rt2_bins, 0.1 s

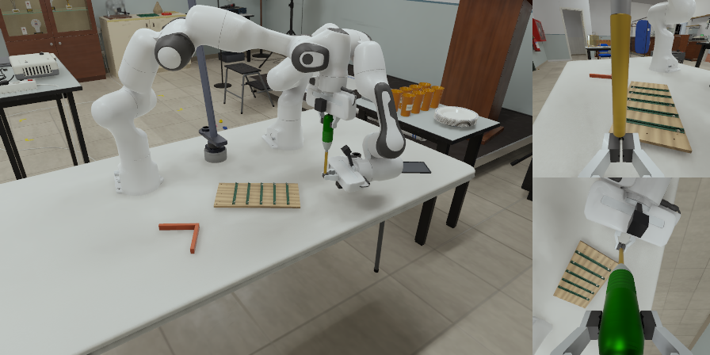R 540 157 316, 1 -4 -100, 100 0 1, 36. L 543 167 112, -34 -94 -1, -94 34 1, 2. Camera 1429 -676 786, -73 48 -49, 55 83 0

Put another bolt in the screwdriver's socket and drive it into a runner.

0 128 128 131 128 128 128 254 128 128 128 128 128 128 240
